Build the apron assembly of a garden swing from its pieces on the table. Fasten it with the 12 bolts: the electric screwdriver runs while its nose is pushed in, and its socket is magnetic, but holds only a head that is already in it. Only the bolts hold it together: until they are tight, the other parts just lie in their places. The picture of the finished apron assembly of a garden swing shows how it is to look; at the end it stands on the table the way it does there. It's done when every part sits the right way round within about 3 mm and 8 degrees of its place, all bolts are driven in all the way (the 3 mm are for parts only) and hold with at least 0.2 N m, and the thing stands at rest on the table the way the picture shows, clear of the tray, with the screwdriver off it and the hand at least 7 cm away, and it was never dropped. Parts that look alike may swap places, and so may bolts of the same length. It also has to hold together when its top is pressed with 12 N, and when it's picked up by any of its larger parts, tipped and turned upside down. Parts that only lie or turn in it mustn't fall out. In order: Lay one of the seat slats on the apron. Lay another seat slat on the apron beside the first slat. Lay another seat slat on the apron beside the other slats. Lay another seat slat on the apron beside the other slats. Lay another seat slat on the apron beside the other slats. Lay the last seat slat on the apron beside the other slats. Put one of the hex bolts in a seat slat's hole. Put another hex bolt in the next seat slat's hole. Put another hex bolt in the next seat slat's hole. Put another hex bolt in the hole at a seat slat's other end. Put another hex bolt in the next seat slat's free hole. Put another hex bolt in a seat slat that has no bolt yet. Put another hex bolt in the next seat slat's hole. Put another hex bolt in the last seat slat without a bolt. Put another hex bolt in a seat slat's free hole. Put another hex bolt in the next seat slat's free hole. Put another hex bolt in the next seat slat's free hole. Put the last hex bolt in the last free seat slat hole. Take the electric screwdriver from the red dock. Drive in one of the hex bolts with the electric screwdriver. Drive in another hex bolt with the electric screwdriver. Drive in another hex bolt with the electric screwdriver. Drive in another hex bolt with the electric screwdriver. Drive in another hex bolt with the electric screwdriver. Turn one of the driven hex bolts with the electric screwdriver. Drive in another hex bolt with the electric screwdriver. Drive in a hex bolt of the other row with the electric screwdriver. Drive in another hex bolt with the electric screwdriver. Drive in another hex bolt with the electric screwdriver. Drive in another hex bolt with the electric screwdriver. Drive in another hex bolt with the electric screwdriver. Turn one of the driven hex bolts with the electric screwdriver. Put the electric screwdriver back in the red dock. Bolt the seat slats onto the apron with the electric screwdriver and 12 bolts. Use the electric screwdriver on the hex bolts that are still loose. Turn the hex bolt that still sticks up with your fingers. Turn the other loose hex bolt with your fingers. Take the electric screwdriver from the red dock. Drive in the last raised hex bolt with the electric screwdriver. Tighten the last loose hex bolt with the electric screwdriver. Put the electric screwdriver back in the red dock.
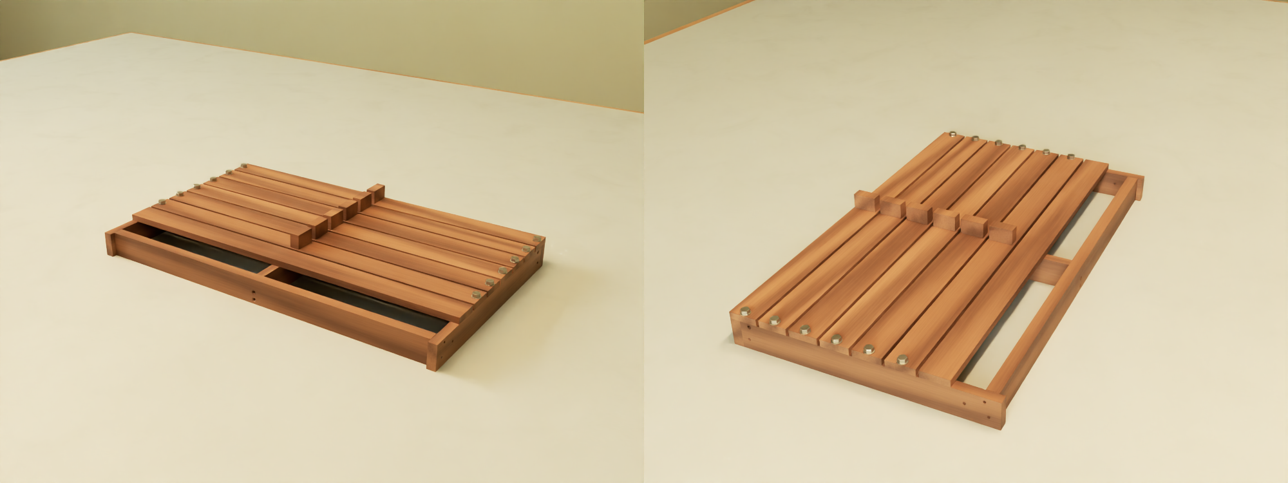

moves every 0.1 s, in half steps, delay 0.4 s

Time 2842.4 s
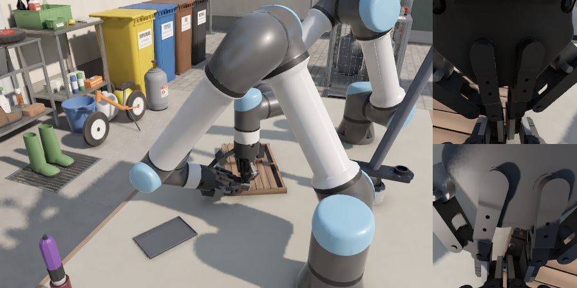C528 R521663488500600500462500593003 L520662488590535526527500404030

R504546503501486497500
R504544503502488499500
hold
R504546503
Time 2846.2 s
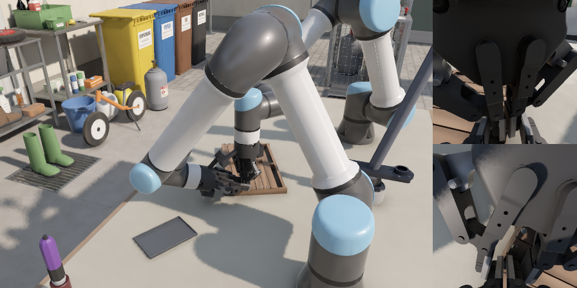C528 R521663488500600500448500585003 L520662488590535526528500404032

R504546503501488497500
R504544503501484497500
R504544503504482498500
R504546503504482498500
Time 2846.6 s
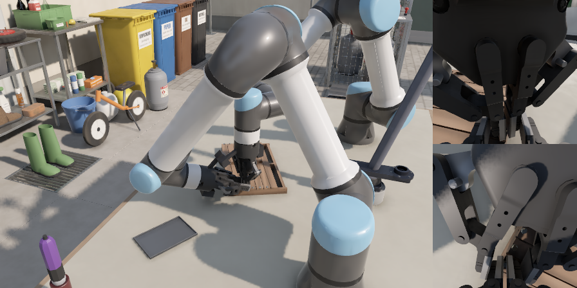C528 R521663488500600499448500585003 L520662488590534526528500404033

R504546503501482497500
R504546503501484497500 L504500503
R504544503
hold
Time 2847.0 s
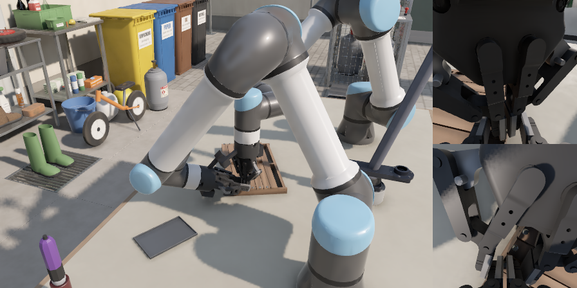C528 R521663488500600500443500582003 L520662488590534527529500404033

hold
R504544503503492496500
hold
hold
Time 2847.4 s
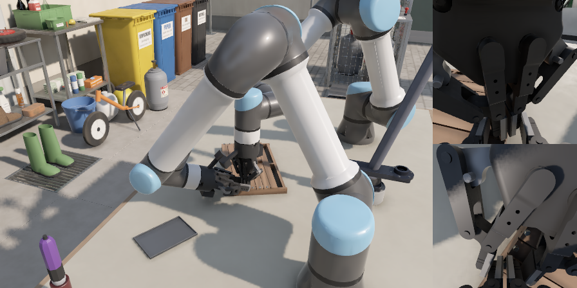C528 R521663488500600499440500580004 L520662488590534527529500404034

hold
hold
hold
hold
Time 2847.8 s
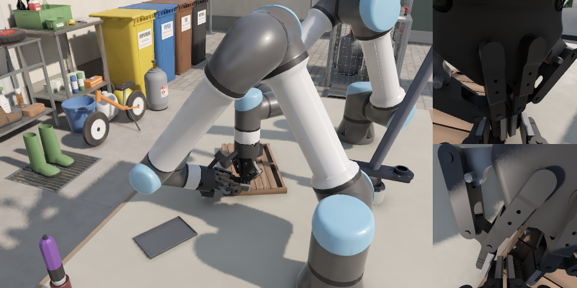C528 R521663488500600499439500579003 L520662488590534527528500404034

hold
hold
hold
hold
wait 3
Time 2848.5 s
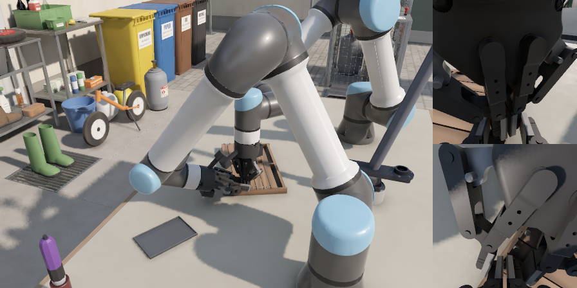C528 R521663488500600499439500579004 L520662488590534527528500404034

hold
hold
L504500503
hold
hold
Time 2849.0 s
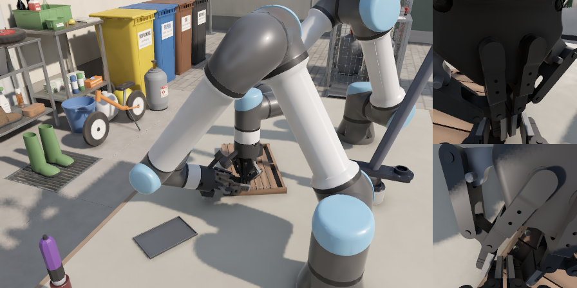C528 R521663488500600499439500579004 L520662488590534527528500404034

hold
hold
hold
hold
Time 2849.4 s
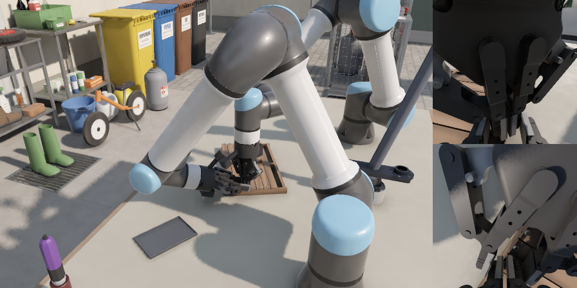C528 R521663488500600499439500579004 L520662488590534527528500404034

hold
hold
hold
hold
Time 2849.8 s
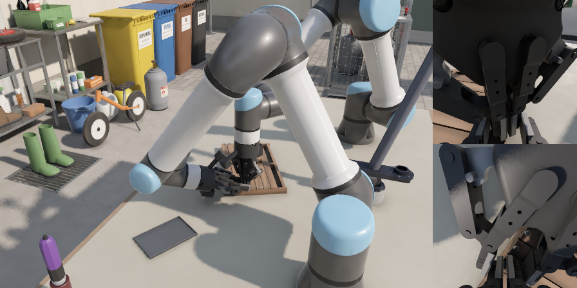C528 R521663488500600499439500579004 L520662488590534527528500404034

hold
hold
hold
hold
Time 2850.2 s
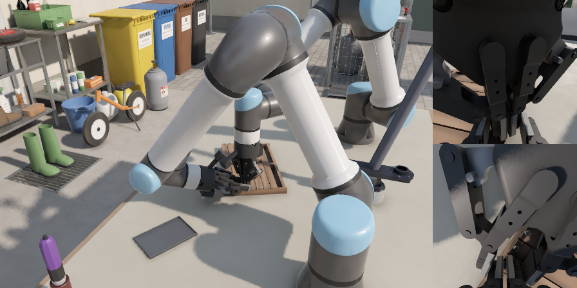C528 R521663488500600499439500579004 L520662488590534527528500404034

hold
hold
hold
hold
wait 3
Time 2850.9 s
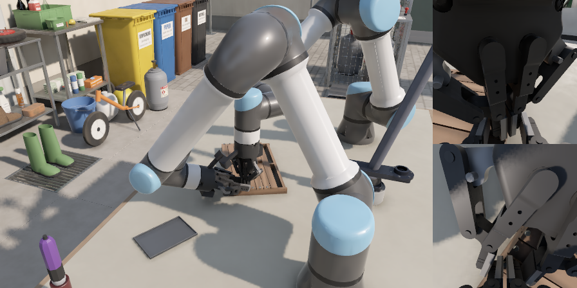C528 R521663488500600499439500579004 L520662488590534527528500404034

hold
hold
hold
hold
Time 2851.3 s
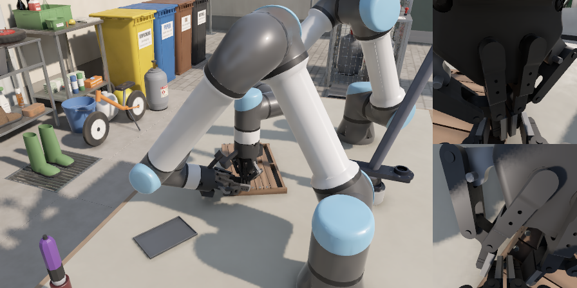C528 R521663488500600499439500579004 L520662488590534527528500404034

hold
hold
hold
hold
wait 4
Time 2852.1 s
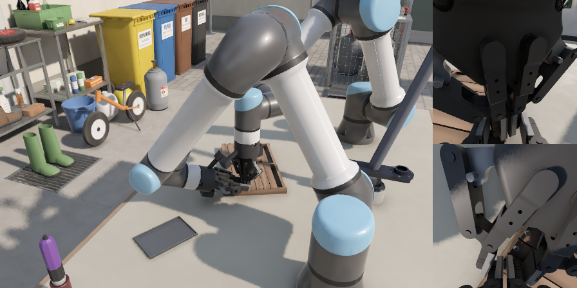C528 R521663488500600500439500579004 L520662488590534527528500404034

hold
hold
hold
hold
hold
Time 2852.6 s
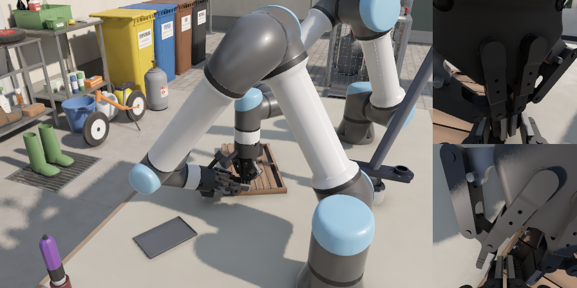C528 R521663488500600500439500579004 L520662488590534527528500404034

hold
hold
hold
hold
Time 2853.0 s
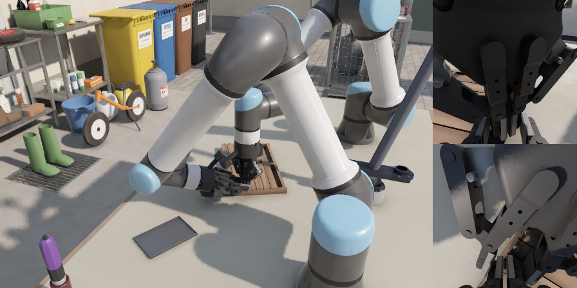C528 R521663488500600500439500579004 L520662488590534526528500404034

hold
hold
hold
hold
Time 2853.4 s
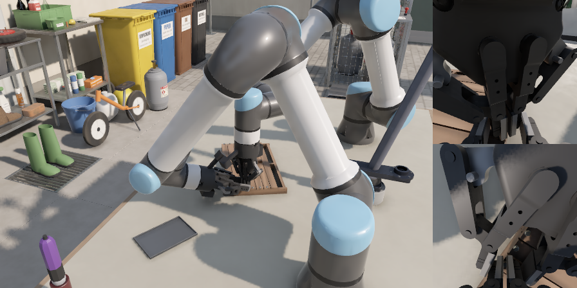C528 R521663488500600500439500579004 L520662488590534526528500404034

hold
hold
hold
hold
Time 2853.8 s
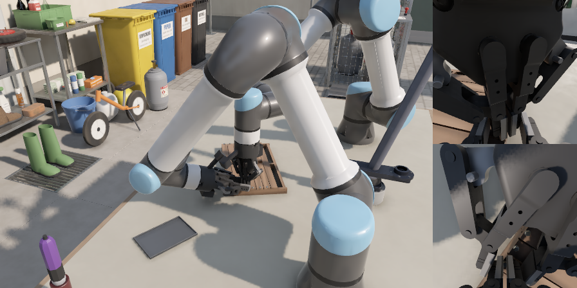C528 R521663488500600500439500579004 L520662488590534526528500404034

hold
hold
hold
hold
hold
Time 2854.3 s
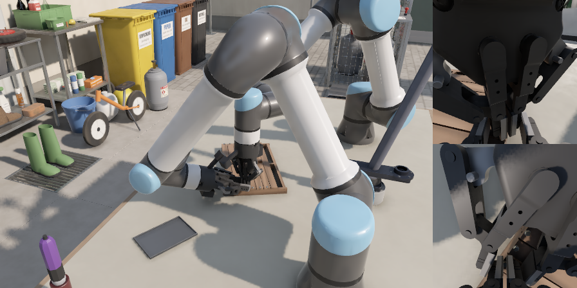C528 R521663488500600500439500579004 L520662488590534526528500404034

hold
hold
hold
hold
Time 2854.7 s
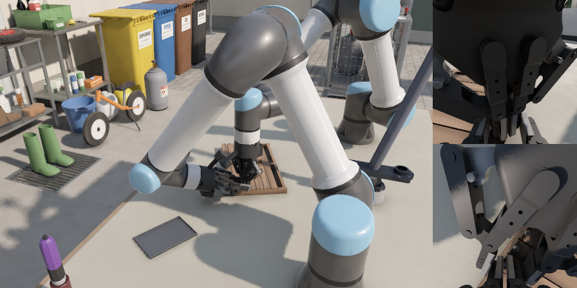C528 R521663488500600500439500579003 L520662488590534526528500404034

hold
hold
hold
hold
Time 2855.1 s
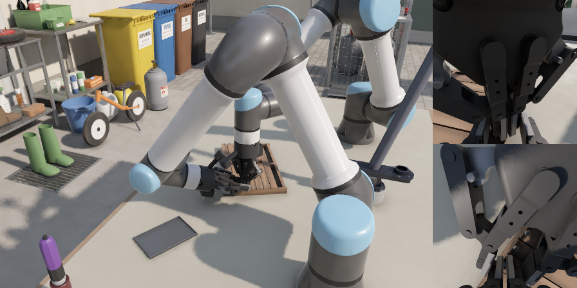C528 R521663488500600500439500579003 L520662488590534526528500404034

hold
hold
hold
hold
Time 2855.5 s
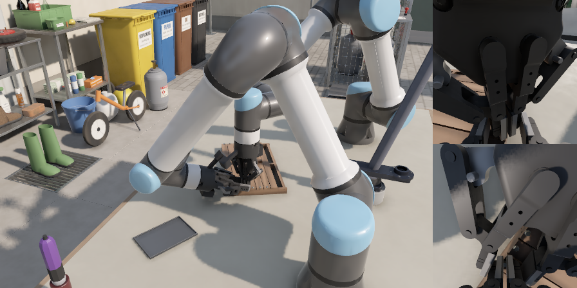C528 R521663488500600500439500579003 L520662488590534526528500404034

hold
hold
hold
hold
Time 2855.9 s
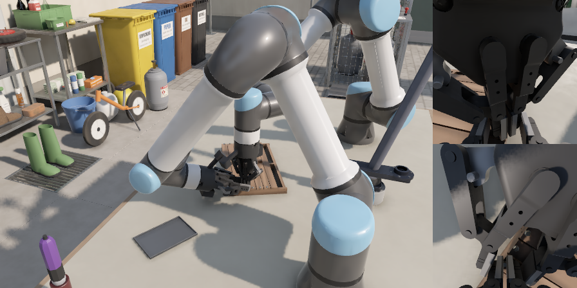C528 R521663488500600500438500579003 L520662488590534526528500404034

hold
hold
hold
hold
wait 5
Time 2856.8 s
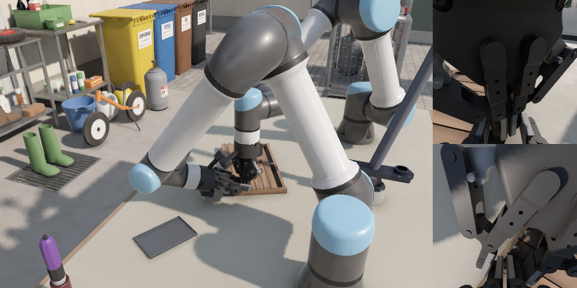C528 R521663488500600500438500579003 L520662488590534526528500404034

hold
hold
hold
hold
hold
